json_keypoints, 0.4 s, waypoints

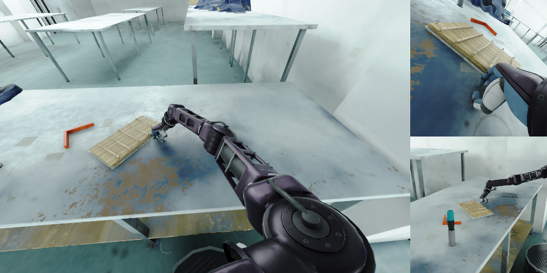R 656 -131 -2, -13 19 -97, 82 57 0, 5, tips 14 27 90, 15 52 91, 5 36 62, -8 34 55, -18 33 50. Base. Head -34 44. Camera 119 -48 515, 59 -40 -70, -56 -83 0
{"arm": {"points": [671.8, -153.5, 114.6, 645.7, -138.1, -2.2, 666.1, -123.8, -2.2], "thumb": [14.4, 26.7, 90.4], "index": [14.9, 52.1, 91.4], "middle": [5.4, 36.2, 62.5], "ring": [-8.3, 33.6, 55.2], "little": [-18.1, 33.2, 49.8]}, "base": [0.0, 0.0, 0.000], "head": [-0.594, 0.776]}

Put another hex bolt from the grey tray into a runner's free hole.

{"arm": {"points": [674.8, -161.2, 125.5, 650.7, -144.4, 8.7, 667.1, -133.0, 8.7], "thumb": [15.4, 32.7, 88.4], "index": [15.9, 47.1, 89.4], "middle": [5.4, 36.2, 60.5], "ring": [-8.3, 33.6, 54.6], "little": [-18.1, 33.3, 49.4]}, "base": [0.1, 0.1, 0.000]}
